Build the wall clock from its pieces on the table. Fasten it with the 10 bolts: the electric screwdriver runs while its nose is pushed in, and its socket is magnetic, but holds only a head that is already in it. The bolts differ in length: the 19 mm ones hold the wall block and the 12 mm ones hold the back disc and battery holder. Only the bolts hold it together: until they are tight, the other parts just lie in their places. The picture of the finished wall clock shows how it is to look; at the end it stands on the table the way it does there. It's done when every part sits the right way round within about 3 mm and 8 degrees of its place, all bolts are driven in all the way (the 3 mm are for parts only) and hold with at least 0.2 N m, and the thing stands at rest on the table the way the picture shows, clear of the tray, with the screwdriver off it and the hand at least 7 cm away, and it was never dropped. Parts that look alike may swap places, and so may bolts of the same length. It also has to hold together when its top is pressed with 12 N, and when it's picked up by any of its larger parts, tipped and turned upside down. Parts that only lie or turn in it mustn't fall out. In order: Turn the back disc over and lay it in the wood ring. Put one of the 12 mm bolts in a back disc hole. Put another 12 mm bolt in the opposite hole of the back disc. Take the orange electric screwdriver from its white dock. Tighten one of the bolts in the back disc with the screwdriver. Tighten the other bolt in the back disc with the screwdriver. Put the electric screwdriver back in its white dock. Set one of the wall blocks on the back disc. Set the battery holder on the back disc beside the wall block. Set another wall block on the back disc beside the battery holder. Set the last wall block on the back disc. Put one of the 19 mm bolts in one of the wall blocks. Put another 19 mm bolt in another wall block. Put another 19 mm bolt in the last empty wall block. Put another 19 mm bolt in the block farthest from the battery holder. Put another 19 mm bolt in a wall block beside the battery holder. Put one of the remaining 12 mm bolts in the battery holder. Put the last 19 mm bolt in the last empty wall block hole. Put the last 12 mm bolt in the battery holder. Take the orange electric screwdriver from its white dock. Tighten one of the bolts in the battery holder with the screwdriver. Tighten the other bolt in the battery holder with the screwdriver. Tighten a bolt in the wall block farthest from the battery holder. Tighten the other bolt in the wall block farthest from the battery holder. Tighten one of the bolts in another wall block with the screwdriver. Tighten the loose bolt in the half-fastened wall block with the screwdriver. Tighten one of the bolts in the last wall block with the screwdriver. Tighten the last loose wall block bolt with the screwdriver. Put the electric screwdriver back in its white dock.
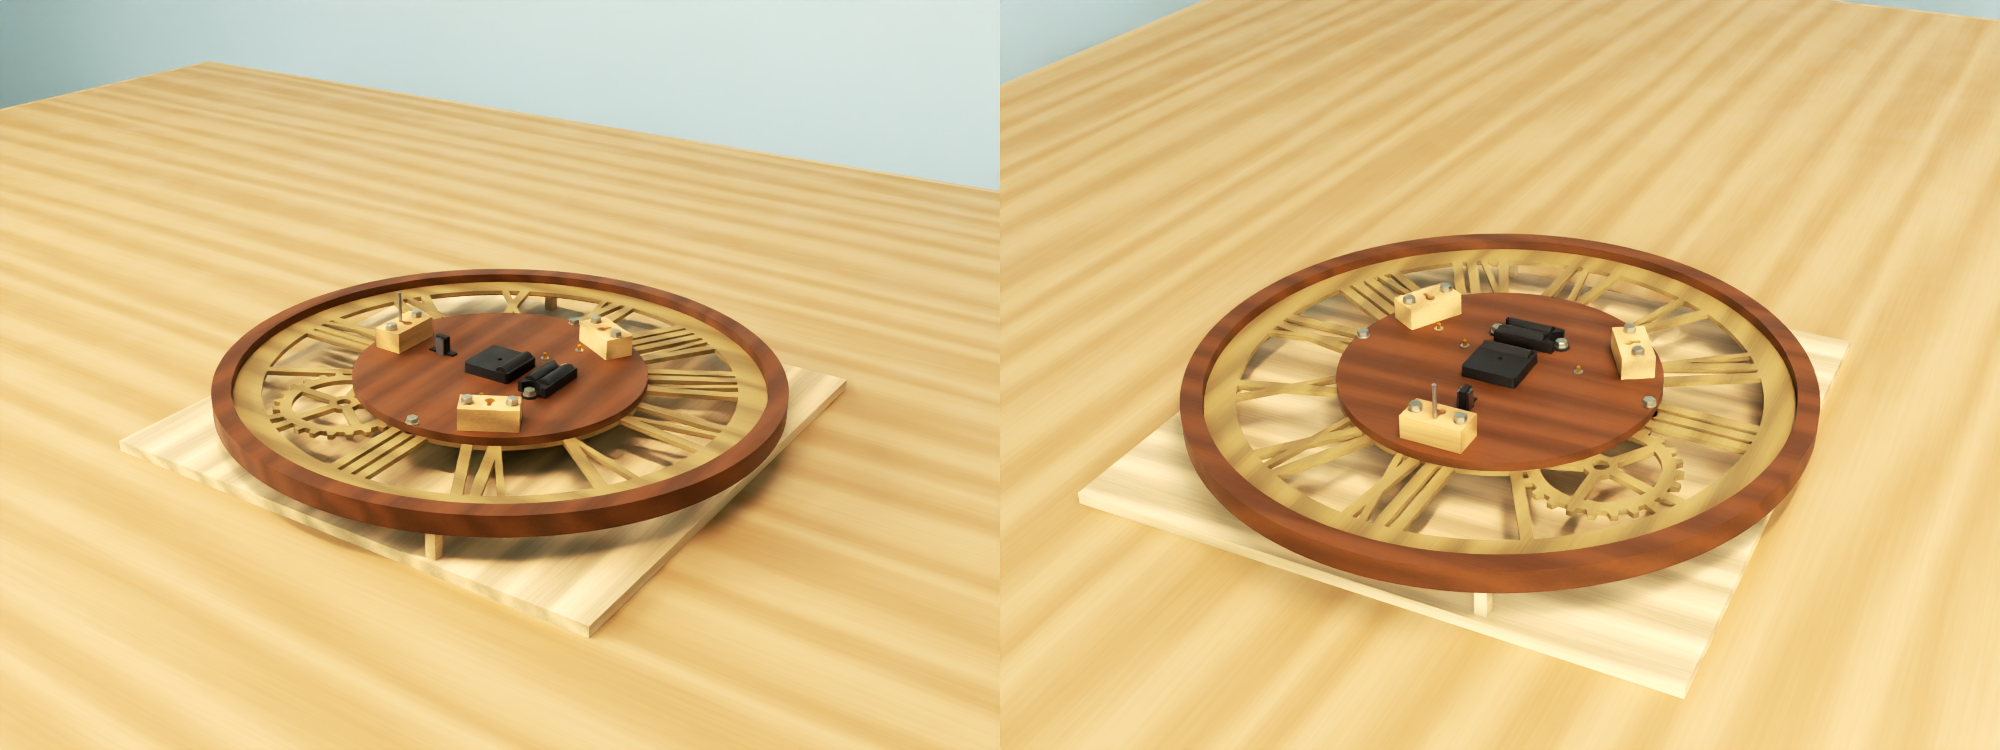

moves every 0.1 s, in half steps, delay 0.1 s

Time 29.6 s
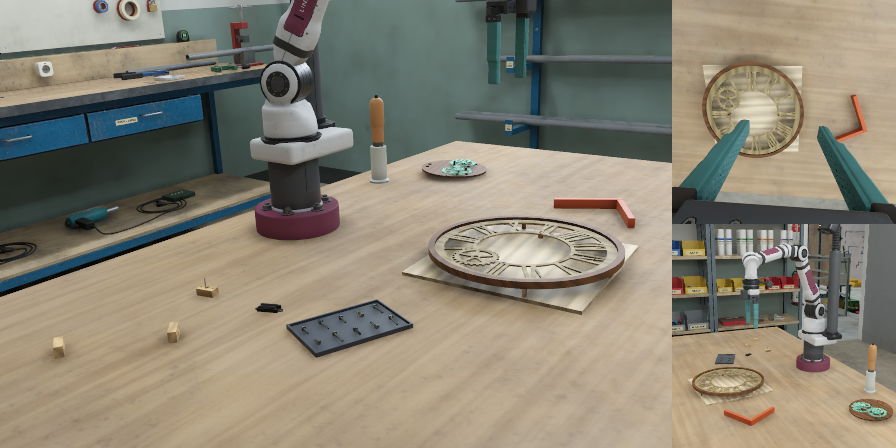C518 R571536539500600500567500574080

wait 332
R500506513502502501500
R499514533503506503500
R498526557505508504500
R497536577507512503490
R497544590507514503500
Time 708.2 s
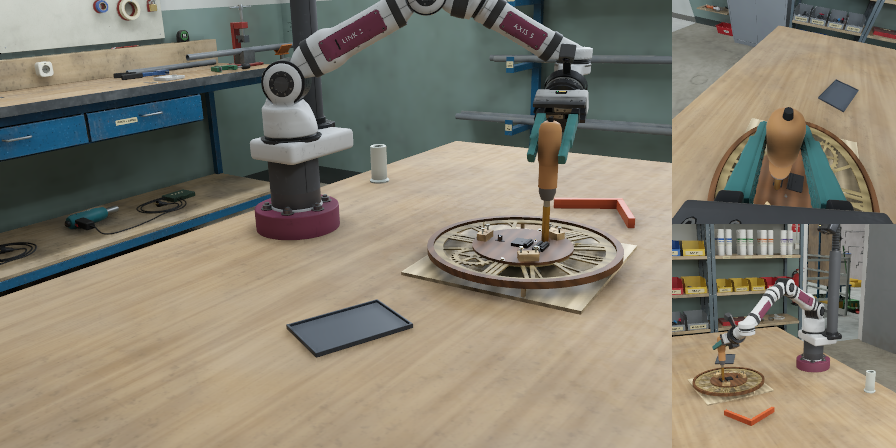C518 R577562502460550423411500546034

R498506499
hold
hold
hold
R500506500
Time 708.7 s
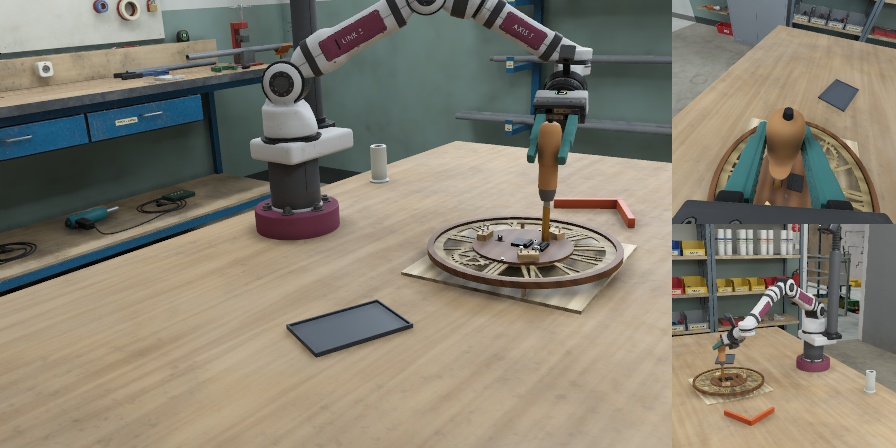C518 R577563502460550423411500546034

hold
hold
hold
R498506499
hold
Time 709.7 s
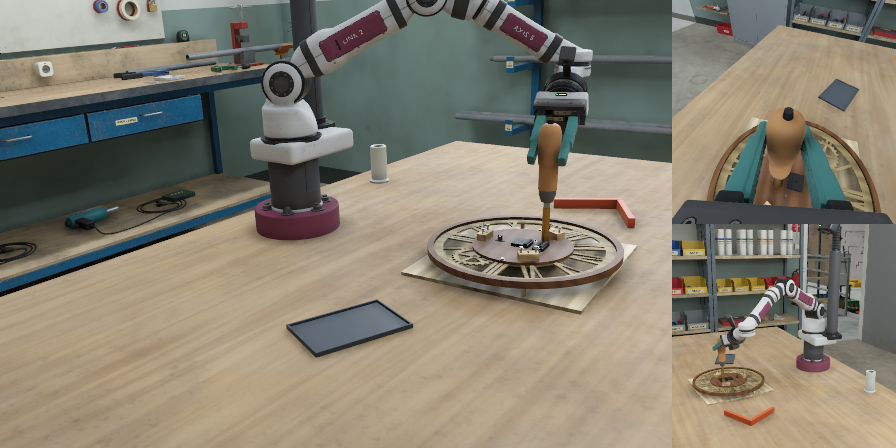C518 R577563502460550423411500546034

R498506499
hold
hold
R500506500
hold
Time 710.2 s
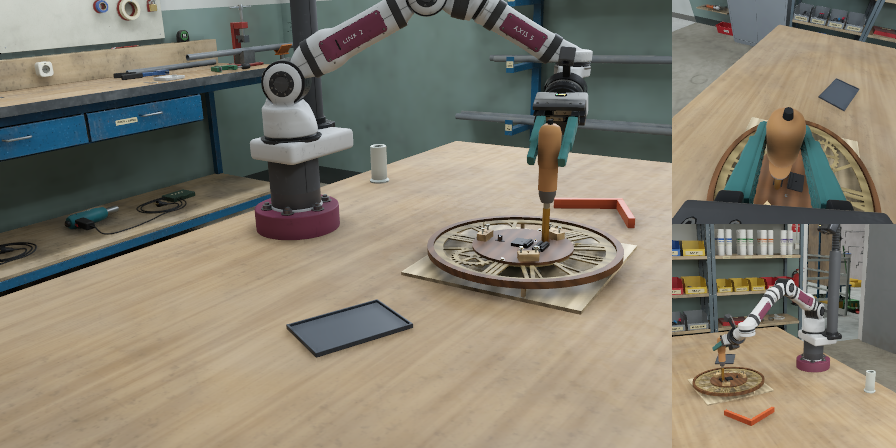C518 R577563502460550423411500546034

hold
R498506499
hold
R498506499
R500506500
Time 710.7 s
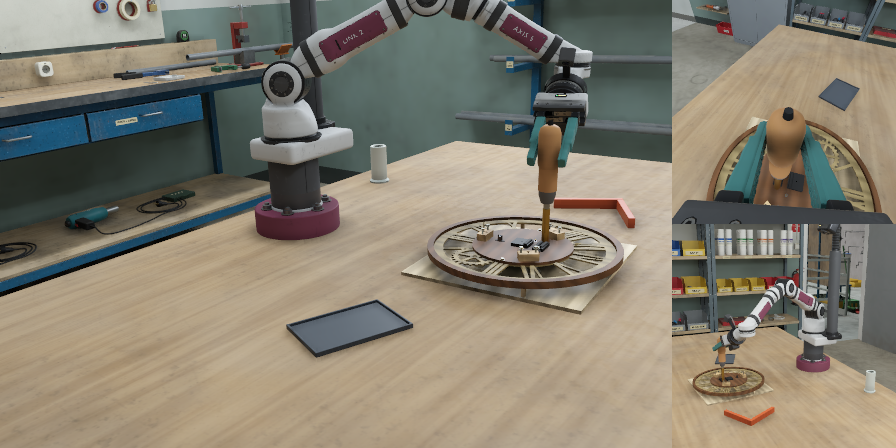C518 R577564502460550423411500546034

hold
R500506500
R498506499
R498508499
hold
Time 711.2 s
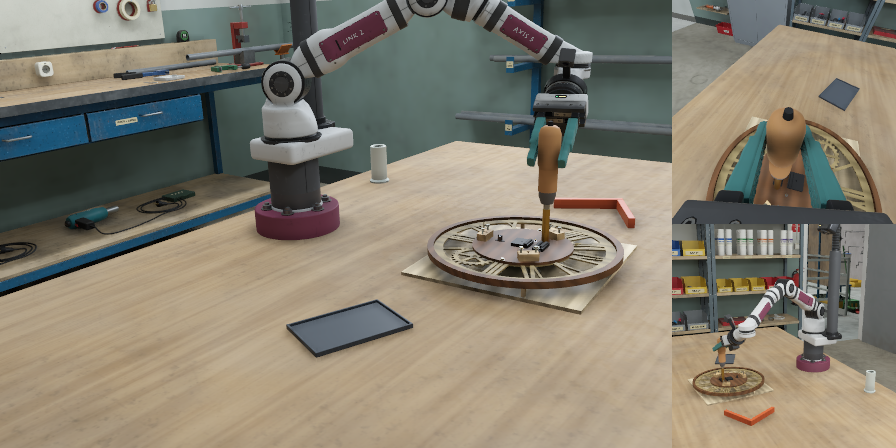C518 R577564502460550423411500546034

hold
hold
hold
hold
hold
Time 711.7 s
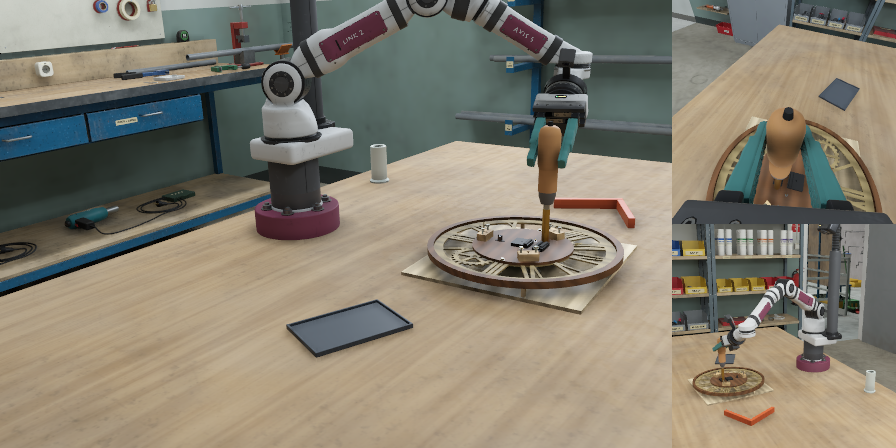C518 R577564502460550423411500546034

hold
hold
hold
hold
hold
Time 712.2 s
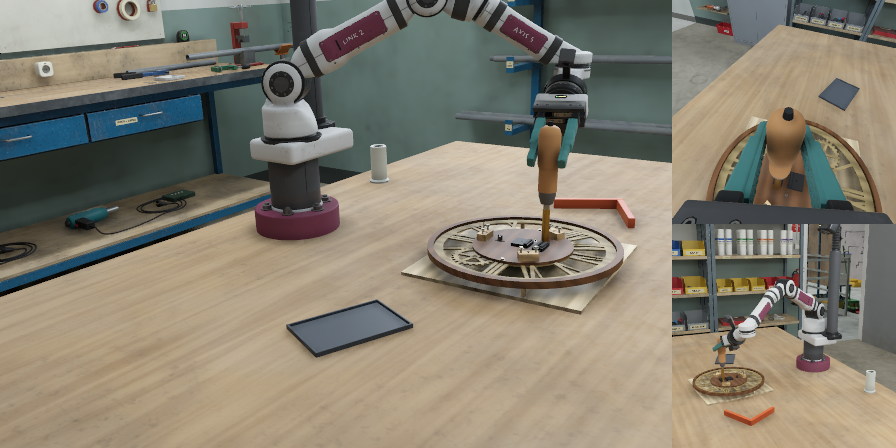C518 R577564502460550423411500546034

R500508500
hold
hold
R498508499
hold
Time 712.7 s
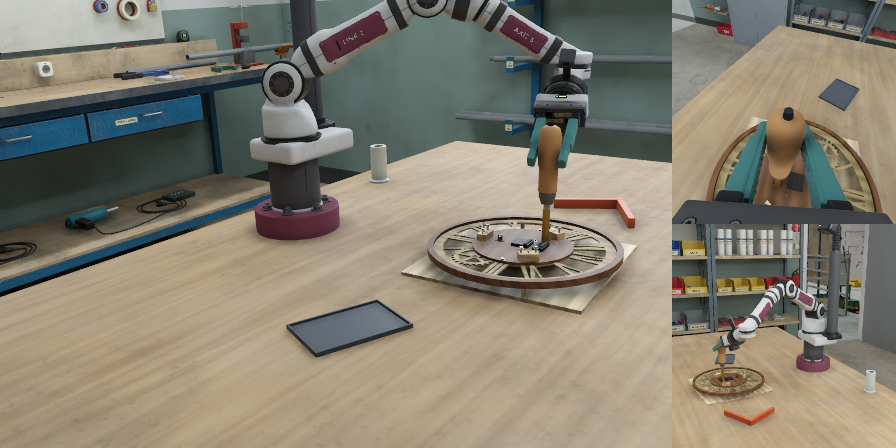C518 R577564502460549423411500546034

hold
hold
hold
R500504500498500499500
R500496503496500499500
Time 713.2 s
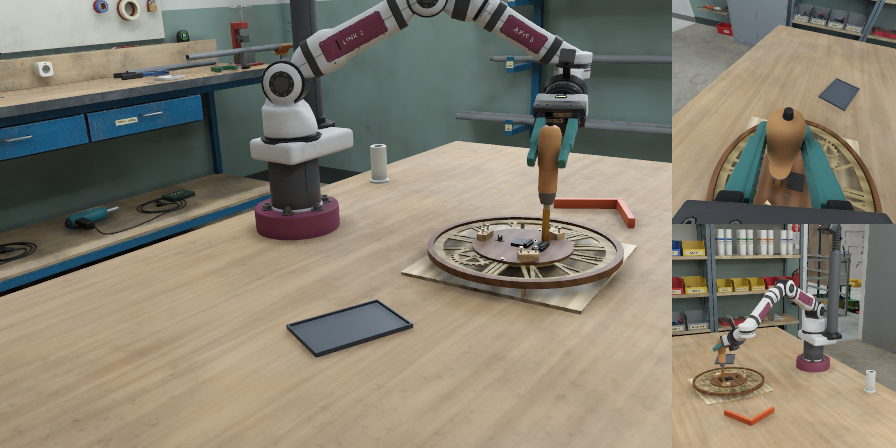C518 R577564502460550423411500546034

R501492508492500501500
R502494517486502502500
R502496522480500502500
R503498528478500502500
R503498528478500502500
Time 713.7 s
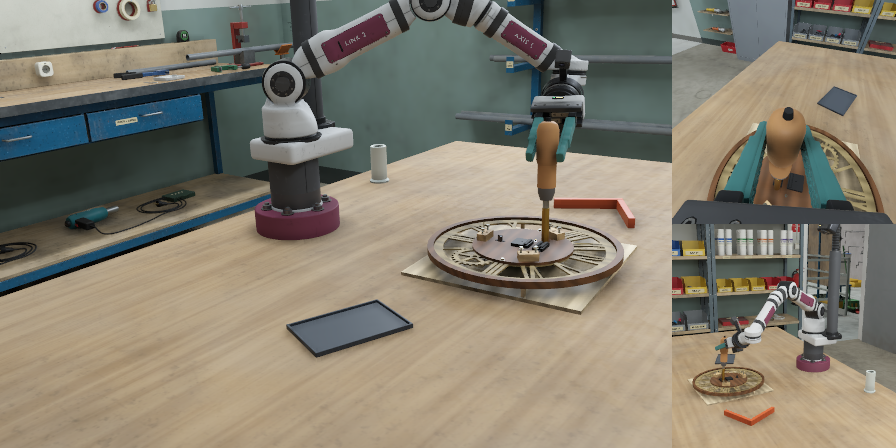C518 R578562506460539417411504545034

R505500529478502502500
R505502529478502502500
R504502527480500502500
R502502522484500500500
R503498515490500500500
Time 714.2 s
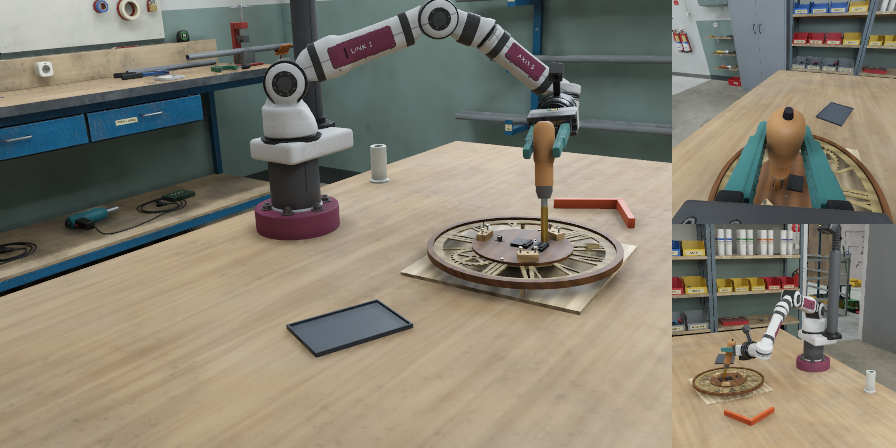C518 R579563514459520411411510544034

R502492510493500499500
R502482504
R502478501
R500486500
hold
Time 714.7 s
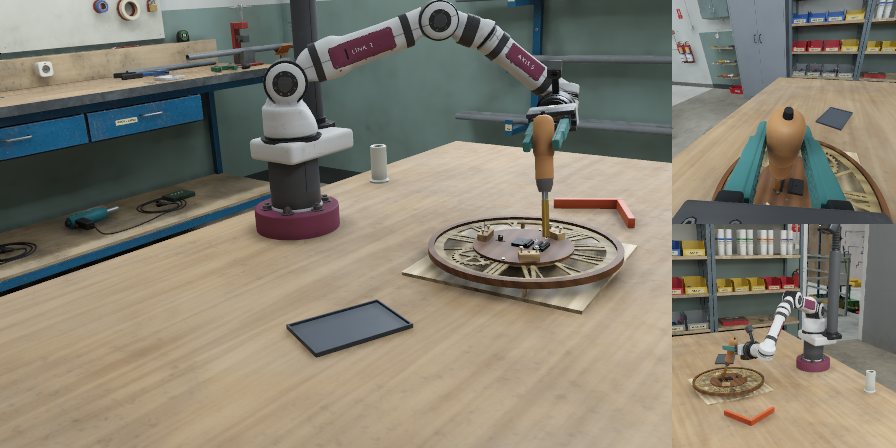C518 R579560515459517410411513543034

hold
hold
hold
hold
hold
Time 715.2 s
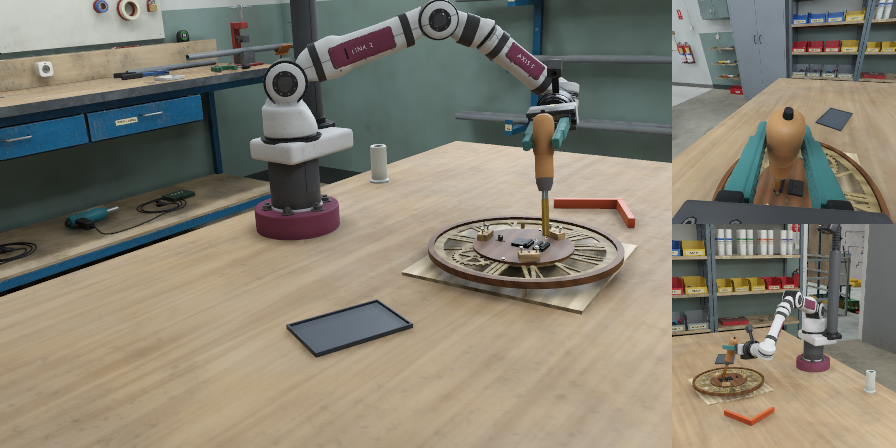C518 R579560515459516410411513543034

hold
hold
hold
hold
hold
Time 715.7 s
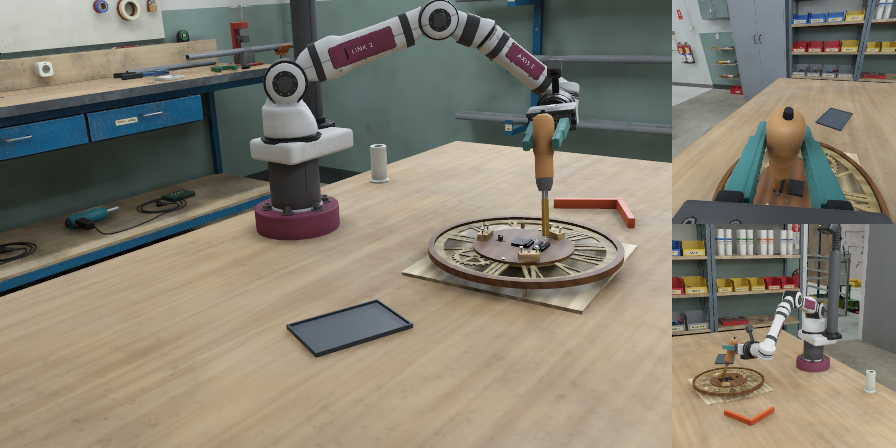C518 R579560515459516410411513543034

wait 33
R498494493503500500500
R492484481508500499500
R485476462520500498500
R478470444529500495500
R476468434532502495500
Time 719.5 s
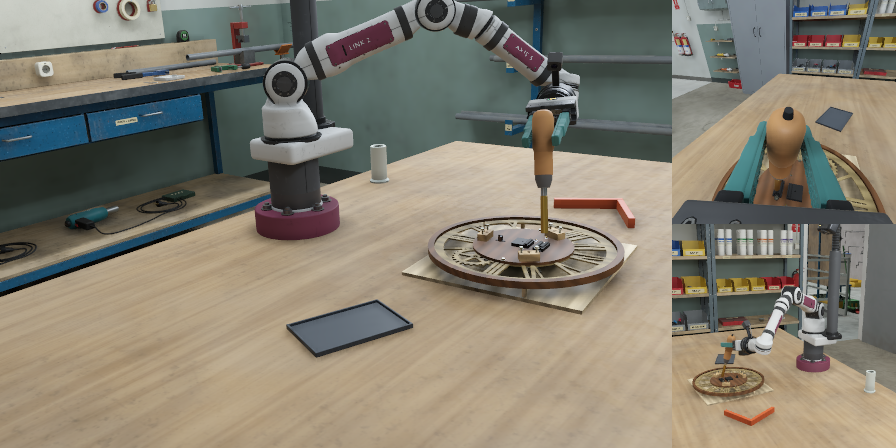C518 R577557511459523412411510544034

R477466433532502495500
R483472445528500497500
R489480463521498496500
R494488479510500498500
R498494493503500500500
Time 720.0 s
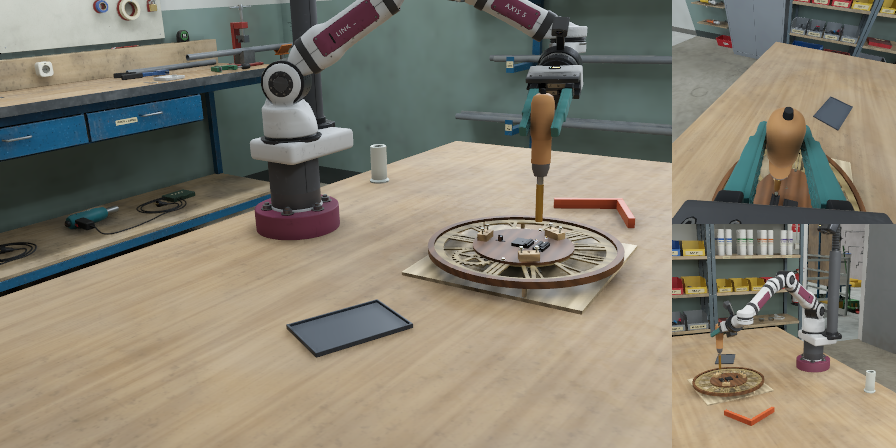C518 R572550496460547422411501546034

R498498499
hold
hold
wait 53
R502502501
R502510501
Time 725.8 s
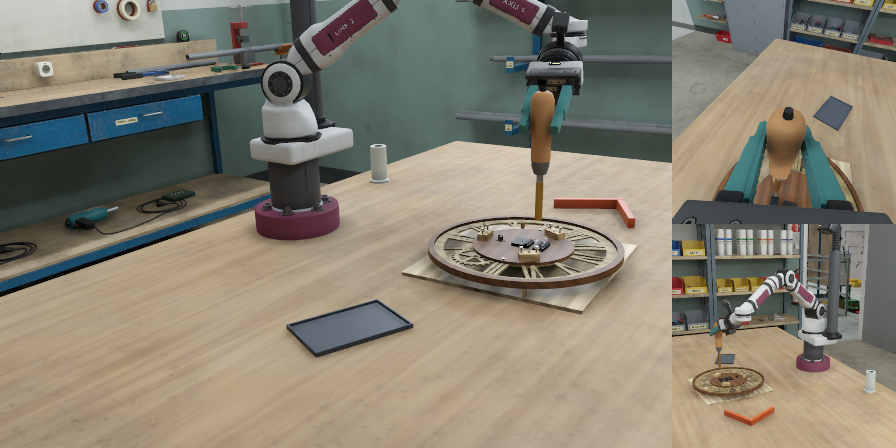C518 R572550495460548422411501546034

R500516500
R500520500
R500520500
R502520501
R502520501
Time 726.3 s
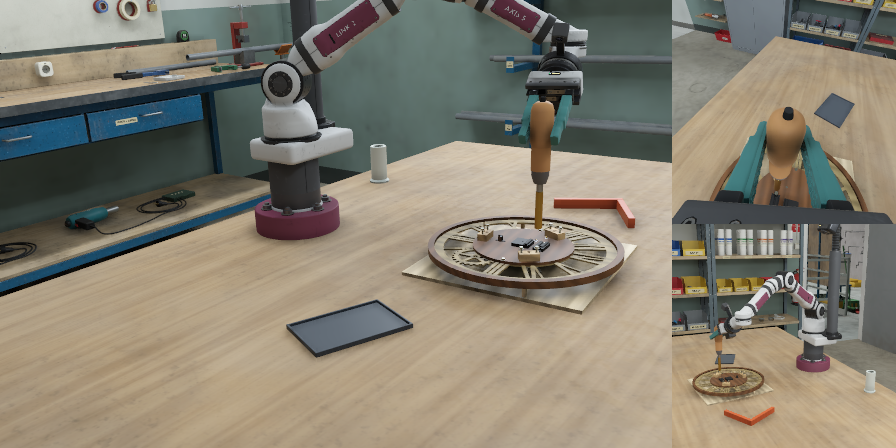C518 R572554495460548422411501547034

R500520500
R500520500
R500518500
R502516501
R502510501
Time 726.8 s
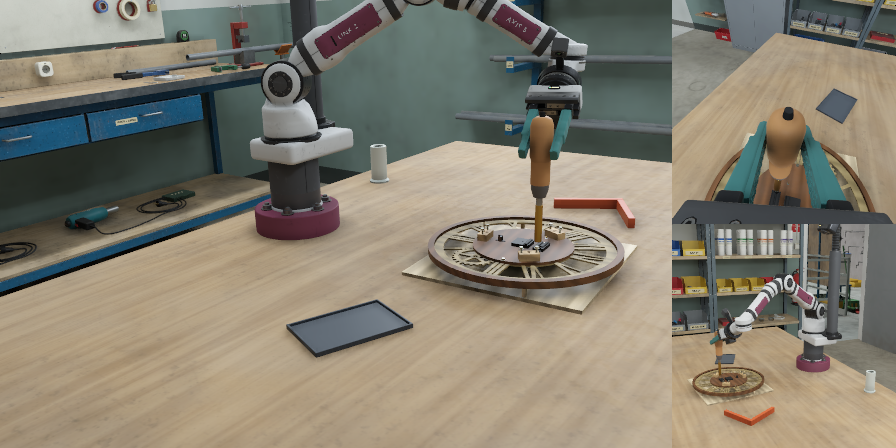C518 R572559495460548422411501546034

hold
hold
hold
hold
R497498500
hold
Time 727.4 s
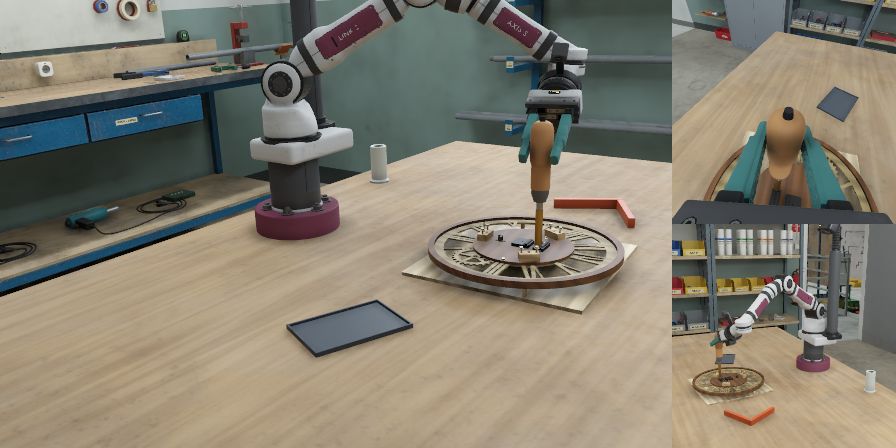C518 R572561496460548422411501546034

hold
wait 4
R500502500
R500506500
R500508500
R499506502
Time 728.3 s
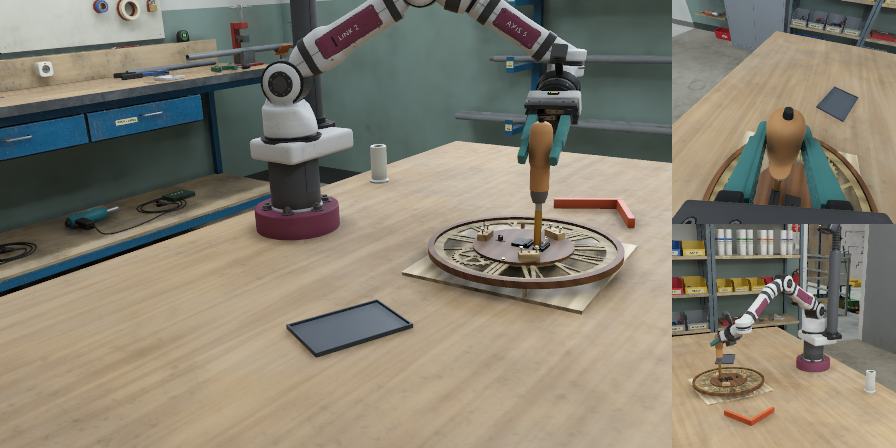C518 R572561495460548422411501546034

R500506500
hold
R501504498
R502502501
hold
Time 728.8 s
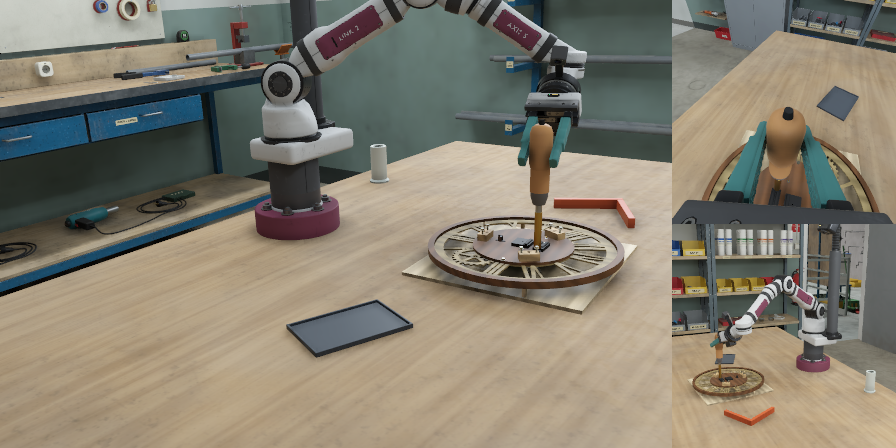C518 R572562495460548422411501546034

R500502503
R497502503501500498500
R496502502
R497502500
R498502499
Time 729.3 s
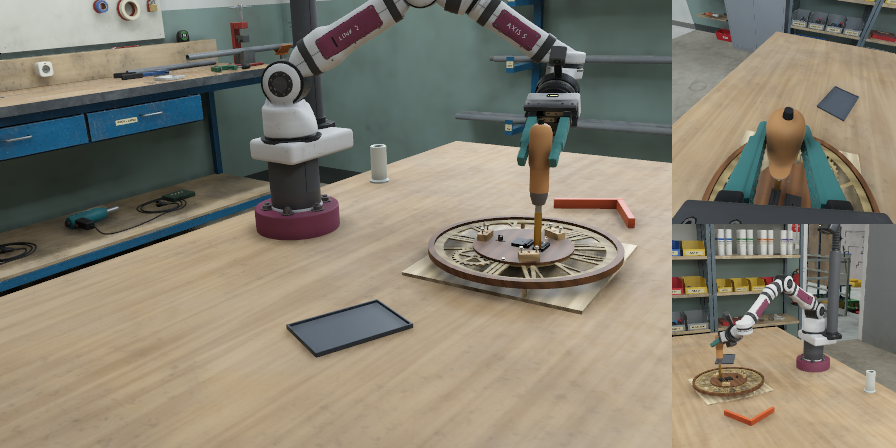C518 R572562496460548422411502546034

R500502497
hold
hold
R500502500
hold
hold
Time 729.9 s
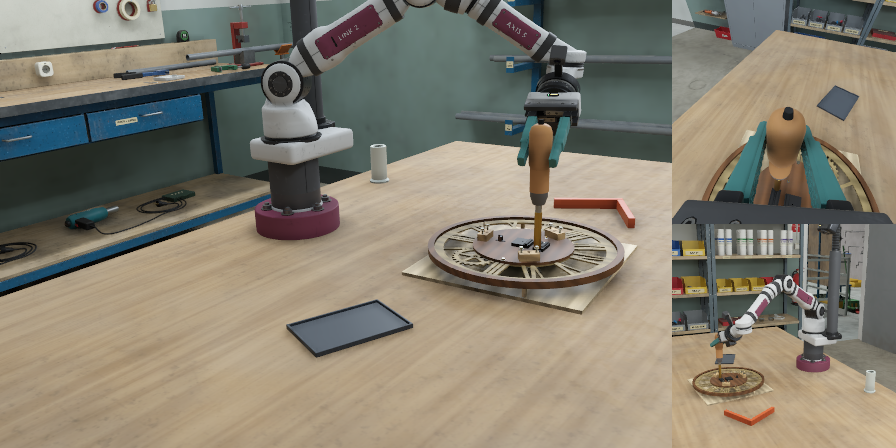C518 R572562495460549422411501546034

hold
hold
hold
hold
R499504502
R499506502
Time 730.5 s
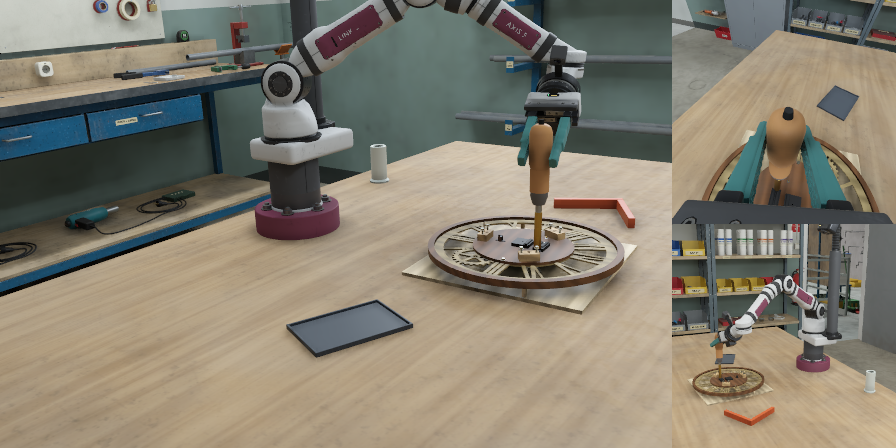C518 R572562495460549422411501546034

R500506500
R500506500
hold
R500506500
hold
